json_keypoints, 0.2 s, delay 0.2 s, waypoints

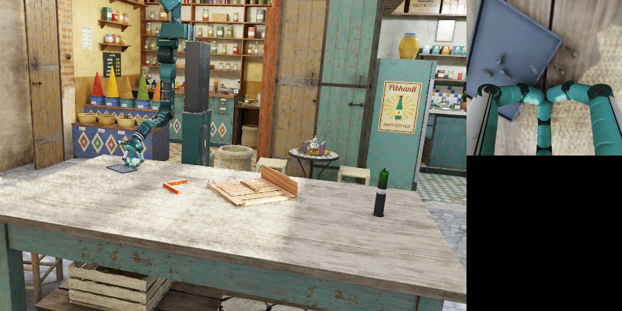R 130 357 2, 7 16 -98, -42 -89 -18, 6, tips 0 -9 135, 11 6 137, -10 6 137. Base. Camera -913 2293 605, 23 -95 -23, -97 -25 5
{"arm": {"points": [121.5, 337.4, 119.7, 135.4, 368.1, 3.8, 124.8, 345.3, -0.7], "thumb": [0.0, -9.4, 134.6], "index": [11.0, 6.4, 136.9], "middle": [-9.6, 5.5, 137.2]}, "base": [0.0, 0.0, 0.000]}

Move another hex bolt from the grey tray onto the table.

{"arm": {"points": [120.1, 337.8, 123.2, 134.9, 370.2, 7.6, 122.6, 343.9, 2.4], "thumb": [0.0, -12.4, 135.8], "index": [12.0, 6.2, 136.9], "middle": [-11.1, 6.4, 136.1]}, "base": [-0.2, 0.0, 0.000]}
